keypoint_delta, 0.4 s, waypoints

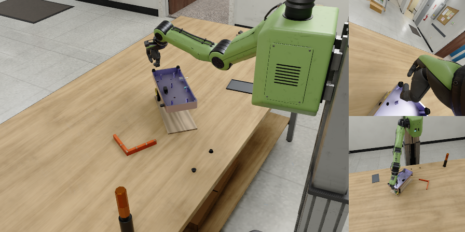R -121 764 1476, 0 100 0, -45 0 89, 13, tips 17 27 106, 17 66 108, 7 44 74, -10 40 66. Base. Camera 937, -2 58 81, 100 4 0

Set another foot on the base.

R479499483497499501499499492t500500500i500500500m500500500r500500500 B441498537
